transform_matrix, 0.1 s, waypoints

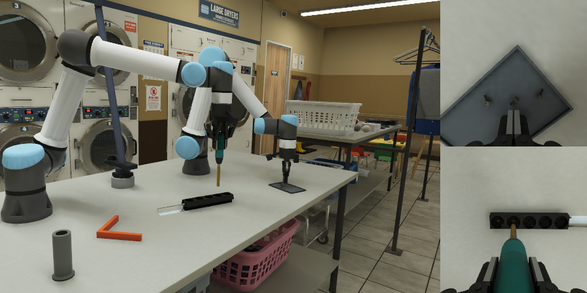R 454 108 1001, -1 0 -100, -31 -95 0, 32. L 536 513 799, 1 -1 -100, -50 86 -1, 0. Camera 1199 -854 1196, -60 78 -17, 79 62 4
right matrix: 0.949 -0.314 -0.009 0.454 -0.314 -0.949 0.005 0.108 -0.010 -0.002 -1.000 1.001; gripper: 0.032
left matrix: -0.864 -0.504 0.008 0.536 -0.504 0.864 -0.005 0.513 -0.004 -0.008 -1.000 0.799; gripper: 0.000

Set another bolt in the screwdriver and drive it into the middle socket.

right gripper: 0.022
left matrix: -0.864 -0.504 0.010 0.535 -0.504 0.864 -0.005 0.513 -0.006 -0.009 -1.000 0.796
